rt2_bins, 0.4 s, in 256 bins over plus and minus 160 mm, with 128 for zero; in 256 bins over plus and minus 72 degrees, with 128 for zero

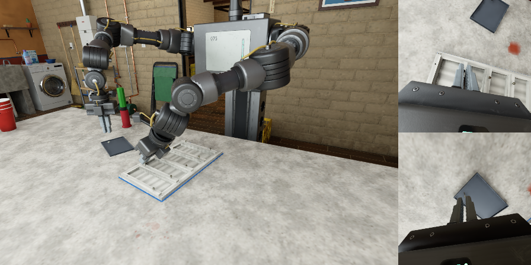R 573 -328 60, 0 0 -100, -58 82 0, 8. L 642 -31 42, 0 -65 -76, -100 0 0, 6. Base. Camera 1031 457 388, -75 -52 -40, -56 83 -3

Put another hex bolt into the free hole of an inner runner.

0 128 128 128 128 128 128 235 128 128 126 128 128 128 255 128 128 128
